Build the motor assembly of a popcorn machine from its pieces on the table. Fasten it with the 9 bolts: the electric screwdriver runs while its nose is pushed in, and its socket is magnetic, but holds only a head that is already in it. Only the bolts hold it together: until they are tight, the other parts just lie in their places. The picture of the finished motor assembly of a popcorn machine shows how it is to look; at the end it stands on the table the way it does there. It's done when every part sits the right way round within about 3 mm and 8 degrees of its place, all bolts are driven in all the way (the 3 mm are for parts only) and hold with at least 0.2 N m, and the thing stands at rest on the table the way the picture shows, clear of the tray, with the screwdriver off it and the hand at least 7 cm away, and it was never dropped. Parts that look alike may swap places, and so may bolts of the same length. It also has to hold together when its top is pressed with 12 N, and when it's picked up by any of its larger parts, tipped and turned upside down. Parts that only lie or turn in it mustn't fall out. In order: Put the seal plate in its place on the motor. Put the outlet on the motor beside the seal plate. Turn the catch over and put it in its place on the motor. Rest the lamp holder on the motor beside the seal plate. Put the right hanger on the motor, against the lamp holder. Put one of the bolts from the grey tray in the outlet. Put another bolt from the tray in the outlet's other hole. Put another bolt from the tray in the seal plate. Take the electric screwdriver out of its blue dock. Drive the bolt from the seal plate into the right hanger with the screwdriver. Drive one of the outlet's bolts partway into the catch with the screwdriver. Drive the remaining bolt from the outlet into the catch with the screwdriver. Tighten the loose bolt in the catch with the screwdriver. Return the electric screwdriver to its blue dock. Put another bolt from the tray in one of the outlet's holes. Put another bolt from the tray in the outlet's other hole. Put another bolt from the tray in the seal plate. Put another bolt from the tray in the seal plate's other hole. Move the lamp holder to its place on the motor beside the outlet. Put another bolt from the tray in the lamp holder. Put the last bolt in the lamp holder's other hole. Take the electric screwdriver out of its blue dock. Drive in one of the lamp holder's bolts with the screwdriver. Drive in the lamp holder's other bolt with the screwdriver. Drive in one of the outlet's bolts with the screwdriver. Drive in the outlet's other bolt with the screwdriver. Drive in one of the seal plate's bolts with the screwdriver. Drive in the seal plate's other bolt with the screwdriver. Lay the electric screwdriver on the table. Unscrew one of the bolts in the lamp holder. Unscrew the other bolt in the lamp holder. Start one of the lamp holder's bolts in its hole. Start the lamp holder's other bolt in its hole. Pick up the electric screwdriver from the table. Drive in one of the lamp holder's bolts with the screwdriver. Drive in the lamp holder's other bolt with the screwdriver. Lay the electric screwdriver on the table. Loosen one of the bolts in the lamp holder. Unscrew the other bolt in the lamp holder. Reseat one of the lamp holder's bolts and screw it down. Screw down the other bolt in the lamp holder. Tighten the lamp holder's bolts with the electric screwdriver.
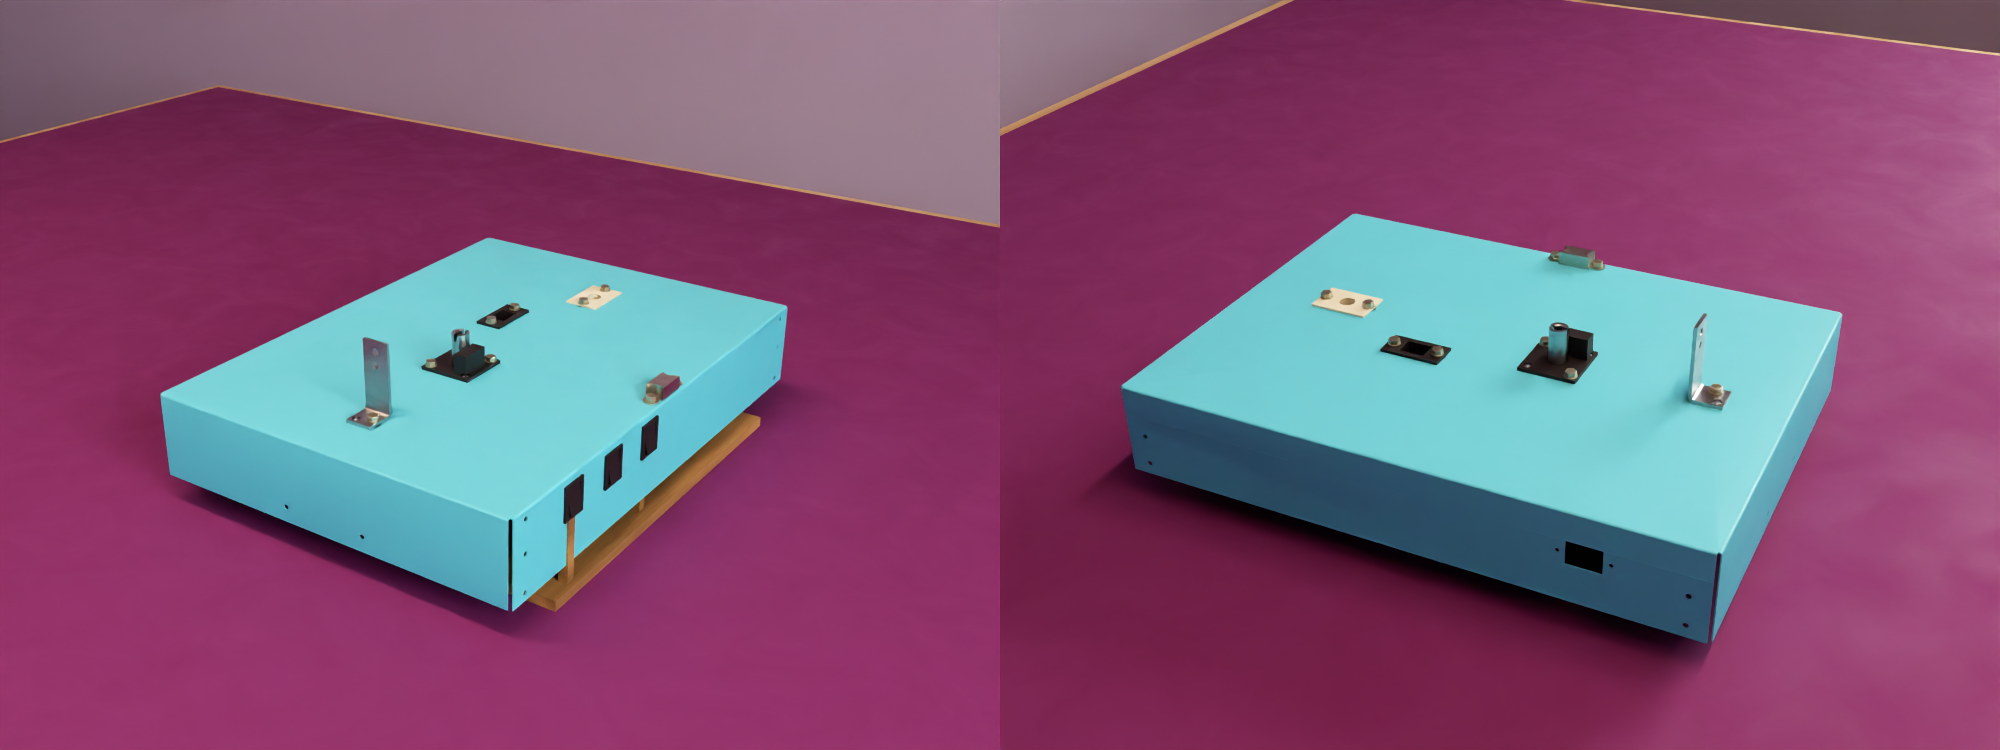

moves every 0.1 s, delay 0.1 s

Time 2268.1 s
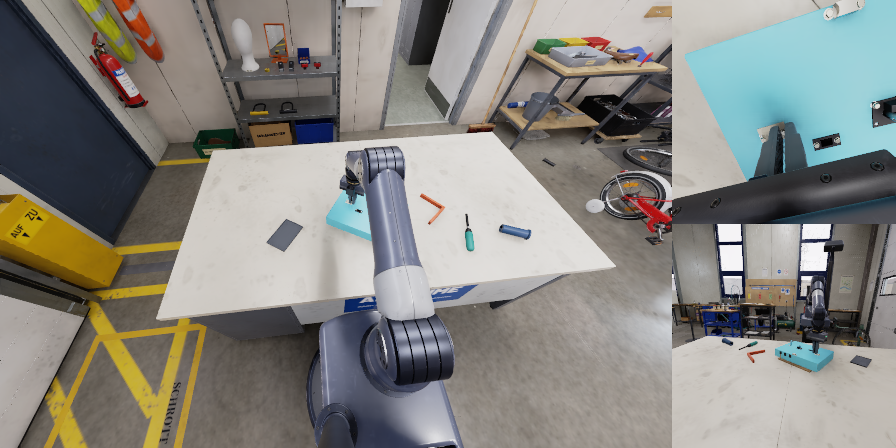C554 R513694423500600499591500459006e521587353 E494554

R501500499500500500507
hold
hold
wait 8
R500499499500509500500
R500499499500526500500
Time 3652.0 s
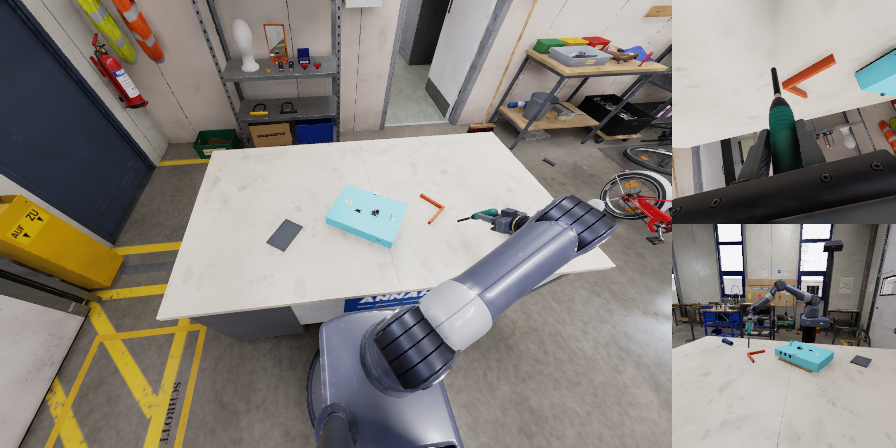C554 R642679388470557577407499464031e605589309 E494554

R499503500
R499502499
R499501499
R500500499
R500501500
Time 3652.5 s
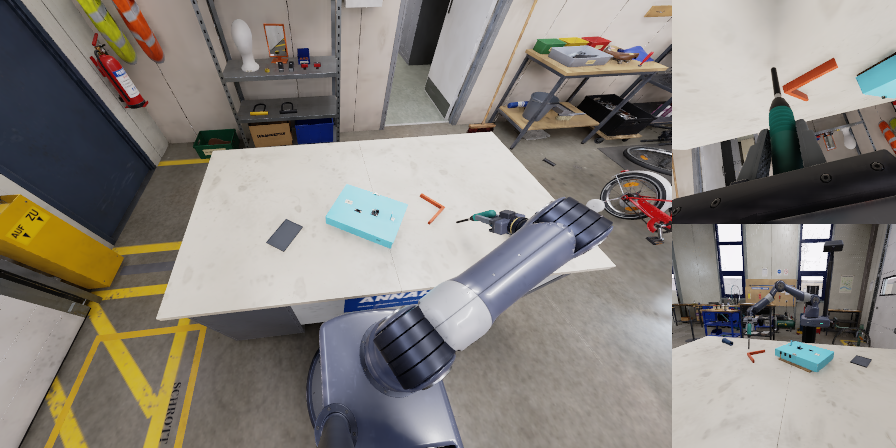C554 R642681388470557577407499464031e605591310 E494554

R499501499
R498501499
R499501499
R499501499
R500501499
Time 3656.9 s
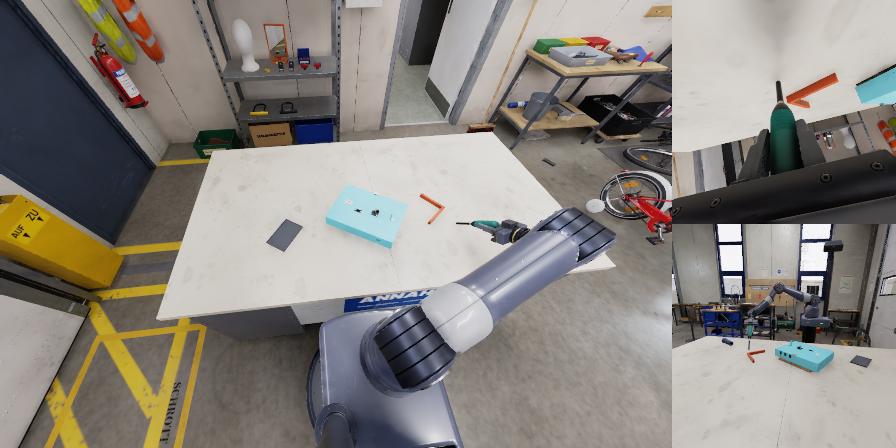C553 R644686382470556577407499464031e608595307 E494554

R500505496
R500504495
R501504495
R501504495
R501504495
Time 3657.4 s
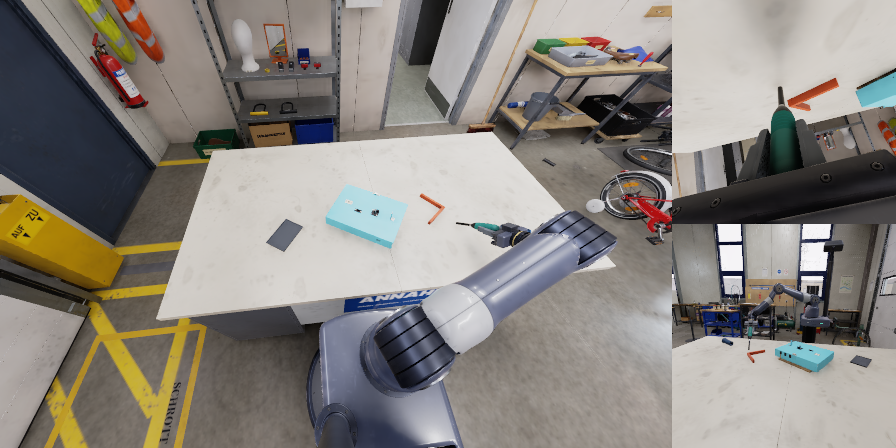C553 R645689380470556577407499464031e610596305 E494554

R500503495
R500504495
R500503496
R500503496
R500504497
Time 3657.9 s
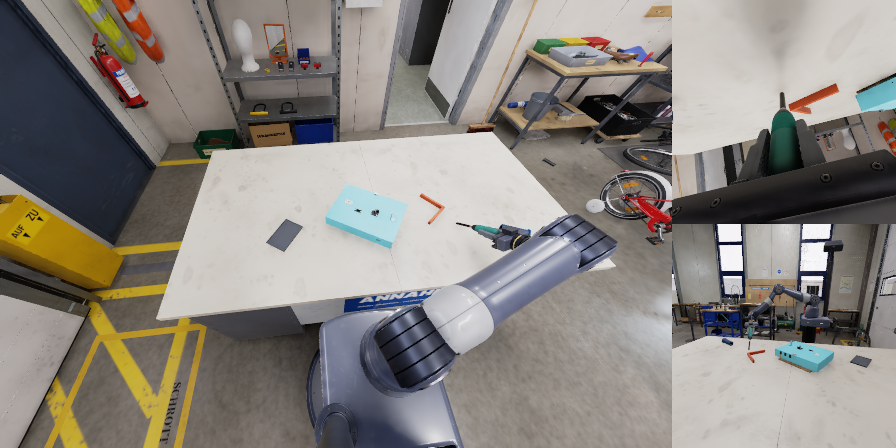C553 R646691378470556577407499464031e610597305 E494554

R500505496
R500504497
hold
hold
hold
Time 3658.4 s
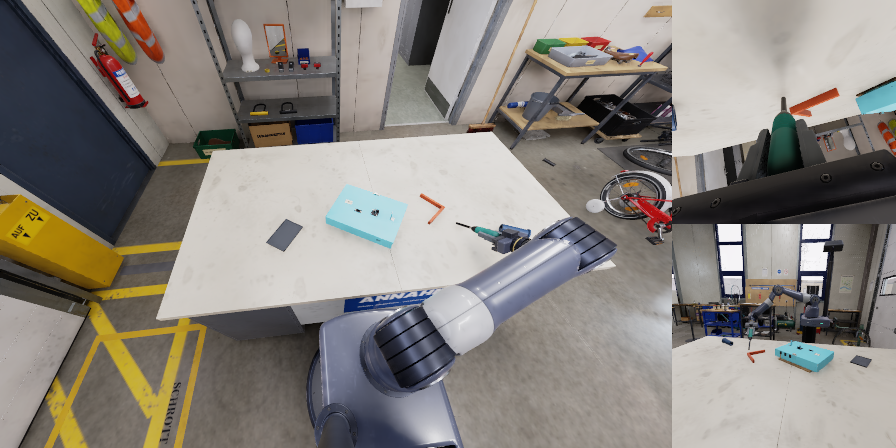C553 R646693376470556577407499464031e611599304 E494554

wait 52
R499500500499500500490
hold
hold
hold
hold
hold
hold
hold
hold
hold
hold
hold
hold
hold
hold
hold
hold
hold
hold
hold
hold
hold
hold
hold
hold
hold
hold
hold
hold
hold
hold
hold
hold
hold
hold
R499499500
R499492500
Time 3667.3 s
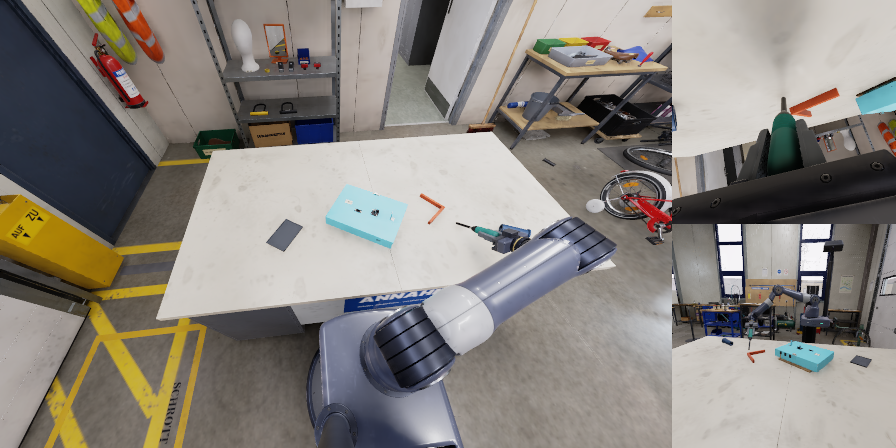C553 R646693377470556577407499464031e611599304 E494554

R500480500
R499467501500499499500
R496458502500498499500
R489454504500496498500
R480455506499492496500
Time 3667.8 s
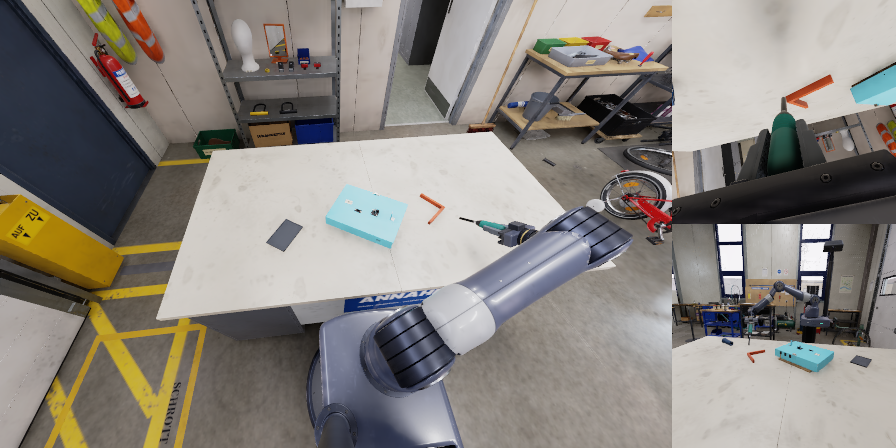C553 R645678377469558575407500463031e606584303 E494554

R471458508499489494500
R465463510498488493500
R460469513498486492500
R457476515498485491500
R455480515498484491500
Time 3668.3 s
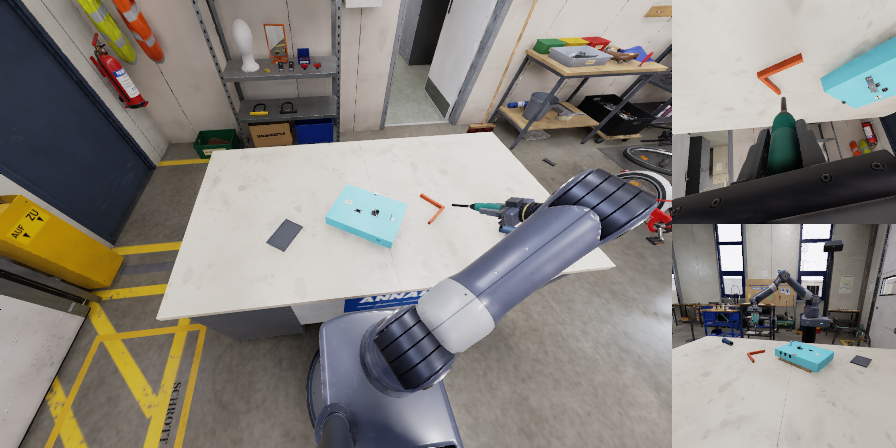C553 R627658383462565565419510443031e593566307 E494554

R454482514497483490500
R453484514497482490500
R454486513498482490500
R453489513498482489500
R453491513497482489500
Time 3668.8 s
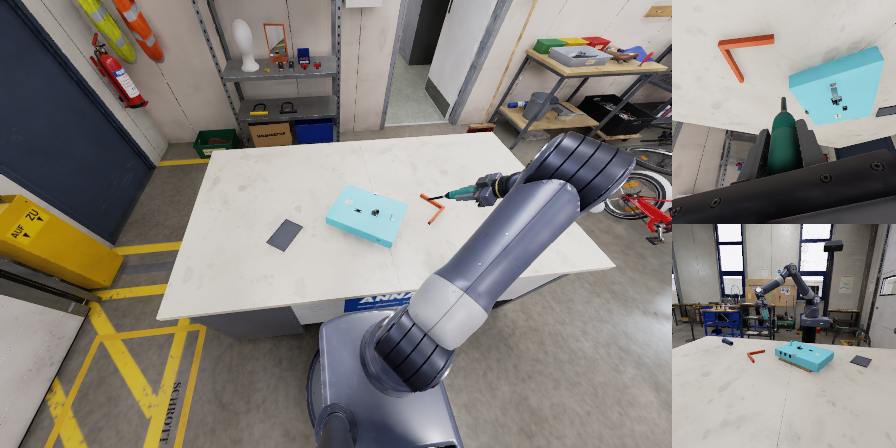C554 R604651390457575550442519421031e580558312 E494554

R453493512496482490500
R452495513497482490500
R451495514497481489500
R451494515497481489500
R452494516497481489500
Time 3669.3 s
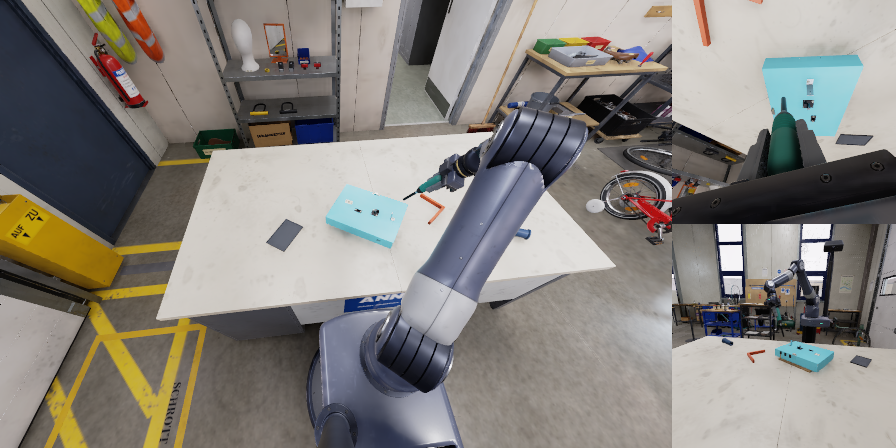C554 R578648398461587529478522405031e564552318 E494554

R453495515497482490500
R454497513498483490500
R455498511498483490500
R453500511497483491500
R452502513497483491500
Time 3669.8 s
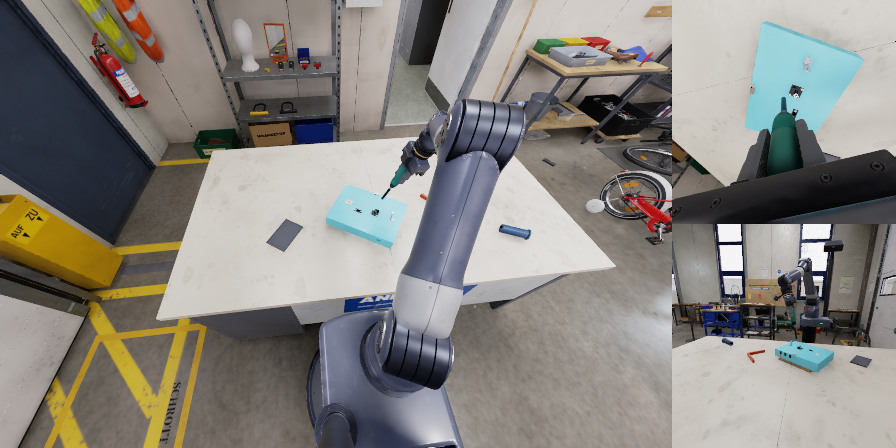C554 R550645410473595512516517403031e547551329 E494554

R453502514498484491500
R452501514498484491500
R456502513498486492500
R461504512498488493500
R465506511499490494500
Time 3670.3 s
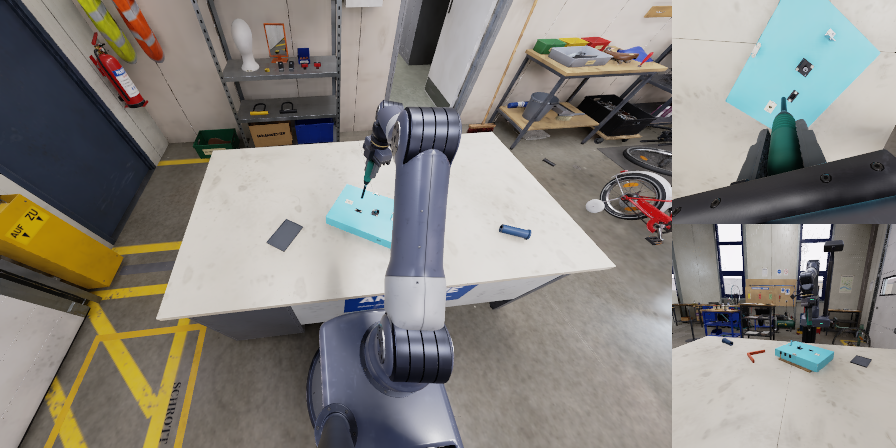C554 R523647418490599500549505413031e528560339 E494554

R470507511499492495500
R481509508499494497500
R493514504
R500510501
R501503499
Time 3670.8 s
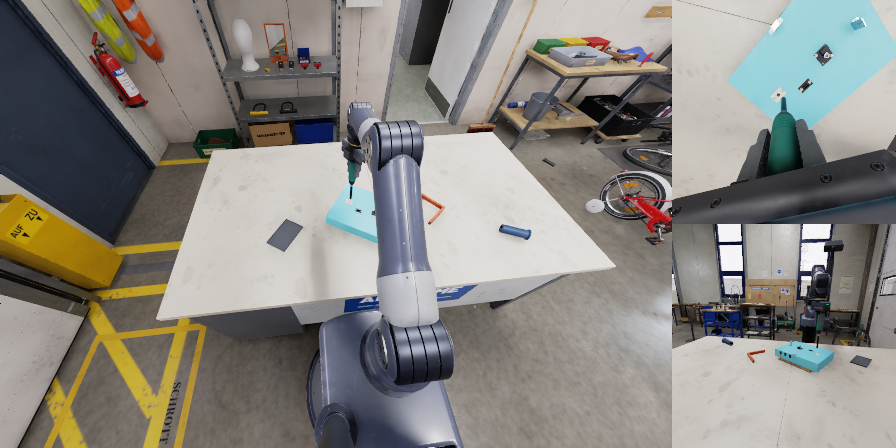C554 R515651421497600497558499419031e526566342 E494554

R501499499
hold
hold
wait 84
R500499499
R500501501
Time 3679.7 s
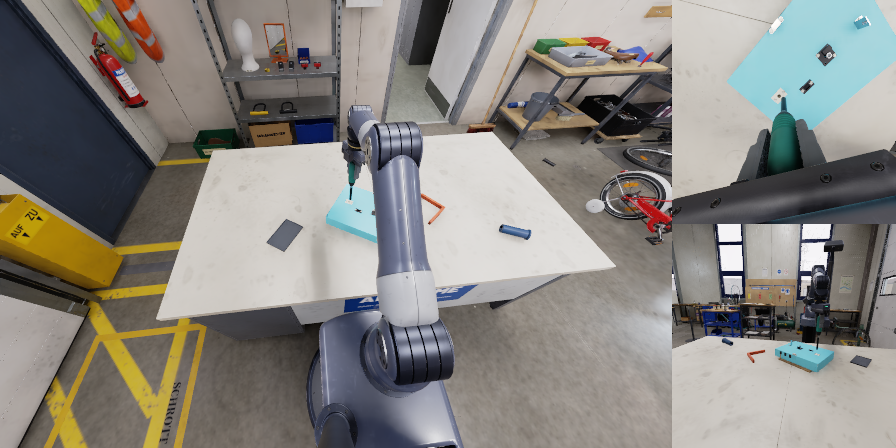C554 R512654423496600497558500419031e522568344 E494554

R500503502
R500503502
R499503502
R499503502
R499503502
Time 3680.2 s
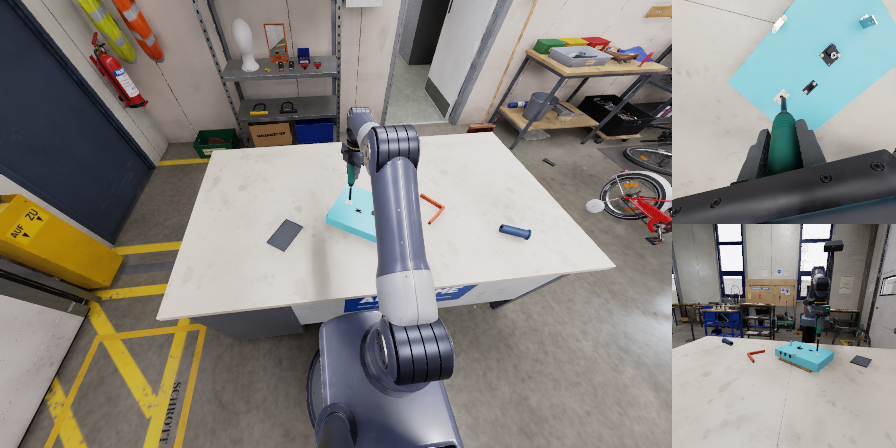C554 R511656424496600497558500419031e522570346 E494554

R499503502
R499504501
R500505500
R500504499
hold
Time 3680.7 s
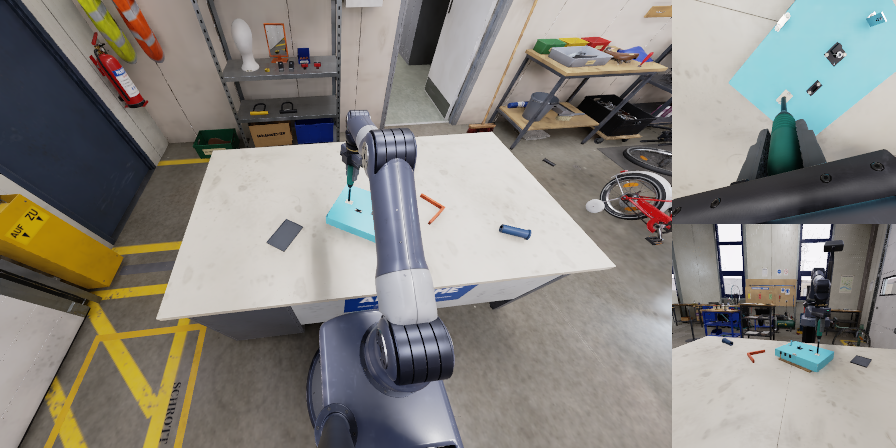C554 R514658424496600497558500419031e525571345 E494554

R501499499
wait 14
R501499498
hold
R500500499
hold
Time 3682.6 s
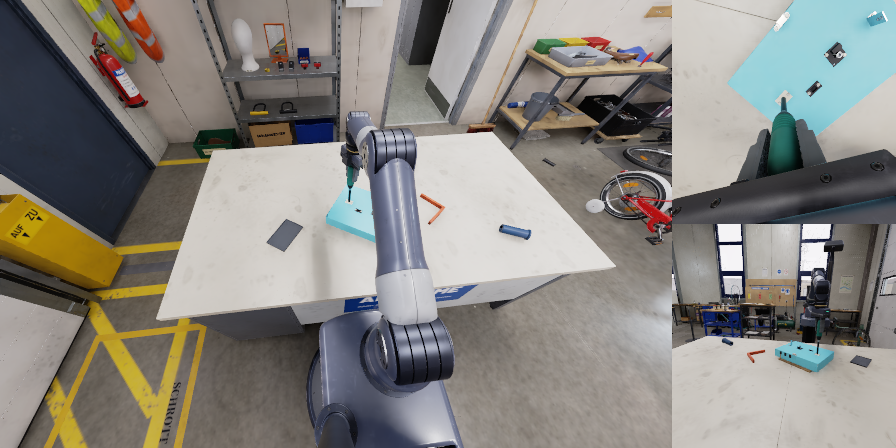C554 R511660425496600497558500419031e522573347 E494554

hold
R501499499
hold
R501500499
R501501499
hold
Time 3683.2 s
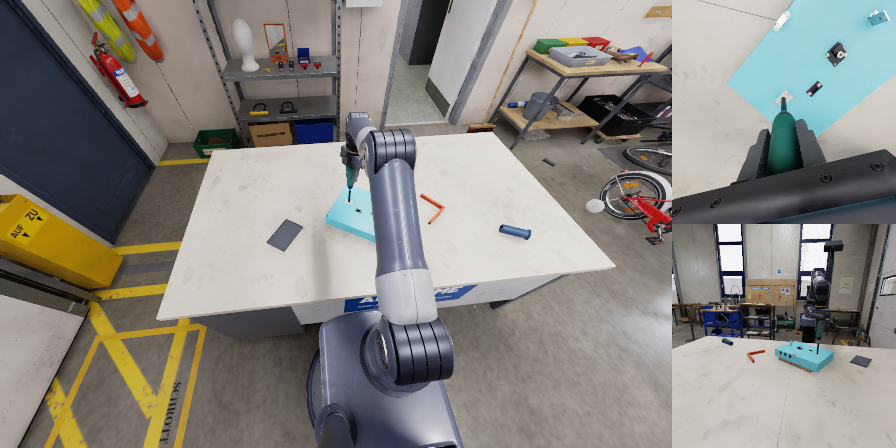C554 R511661425496600497558500419031e522573347 E494554

R501498499
hold
hold
hold
hold
hold
hold
R501499500
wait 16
R500496498
R501493498
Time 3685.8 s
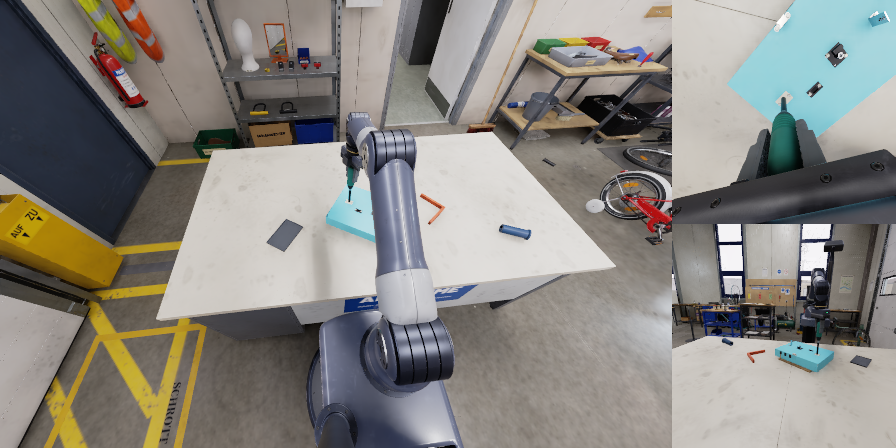C554 R511661426496600497558500419031e522573347 E494554

R501492499
R502493499
R503495498
R504496497
R505497496
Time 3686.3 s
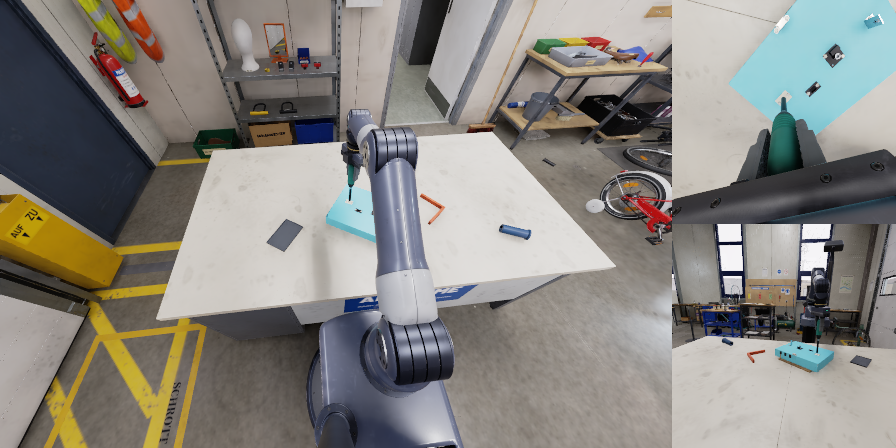C554 R515657423496600497558500419031e526570344 E494554

R505498496
R505499497
R504500498
hold
hold
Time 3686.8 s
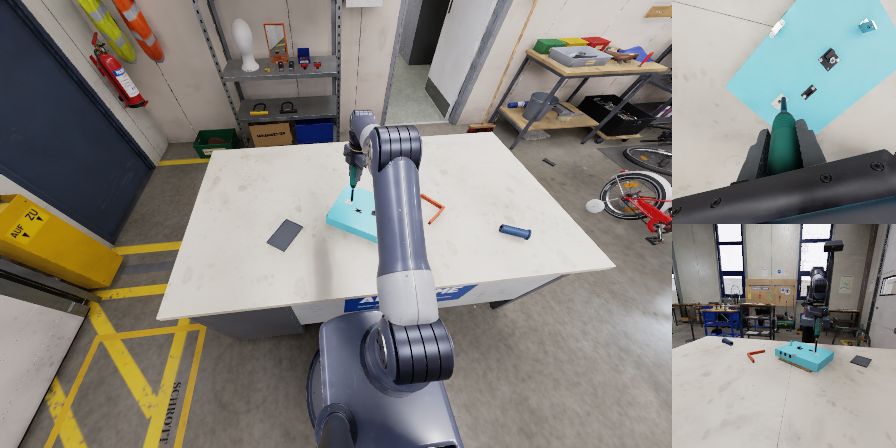C554 R514658424496600497558500419031e523570346 E494554

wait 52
R501499499
R501500499
R501501499
hold
hold
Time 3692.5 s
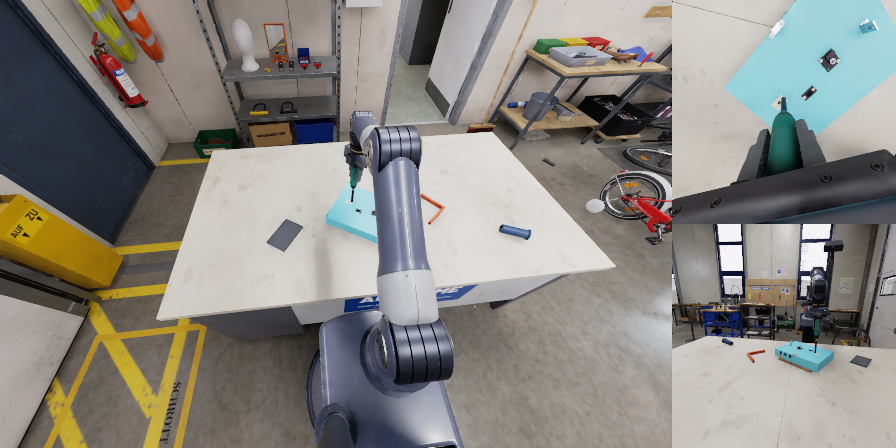C554 R514659424496600497558500419031e523571346 E494554

hold
R500498499
hold
hold
hold
hold
hold
hold
hold
hold
hold
hold
hold
hold
R501498498
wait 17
R500499499
R500500499
R501500499
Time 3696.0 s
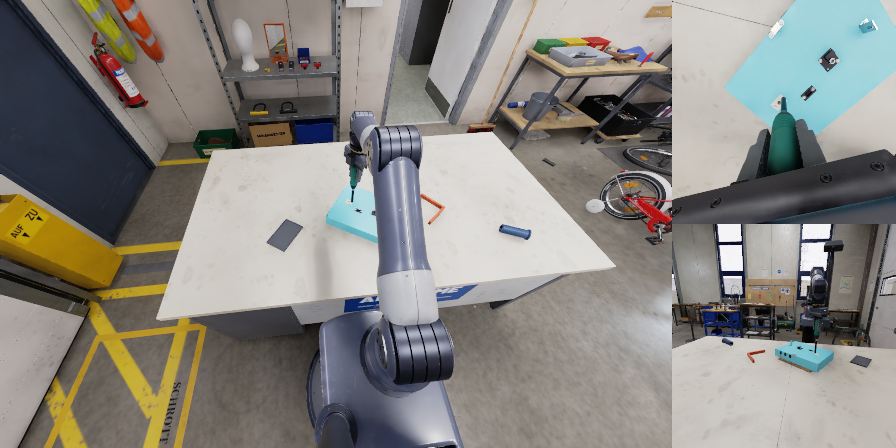C554 R514659424496600497558500419031e523570346 E494554

R501500499
hold
hold
R501499499
R501500499
